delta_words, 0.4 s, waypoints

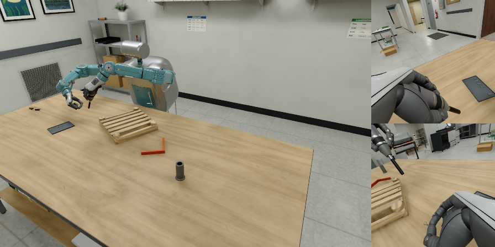R -746 666 1448, 78 62 4, -11 19 -98, 0, tips 18 39 106, 20 51 108, 7 45 63. L -587 515 1281, -35 89 30, 59 -4 81, 25, tips 19 -27 123, 24 -67 124, 6 -67 124. Base. Camera 761, -1 49 87, 100 2 0

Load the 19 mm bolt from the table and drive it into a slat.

R left 19 up 12 near 18 tipaway 5 cw 5 tipright 9t501504499i500496498m500500500 L left 63 down 8 away 63 tipaway 3 cw 4 tipleft 12 close 15t500468487i497517494m499514494 B500500500
